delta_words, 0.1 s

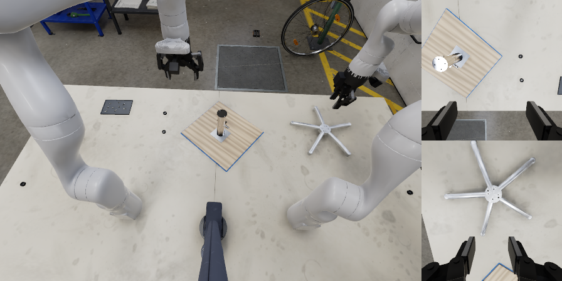R 494 587 533, 0 100 0, -10 0 -99, 44. L -98 475 540, 0 100 0, -100 0 6, 85. Camera 1570, 0 86 51, 100 0 0

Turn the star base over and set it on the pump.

R right 33 down 31 near 16 cw 14
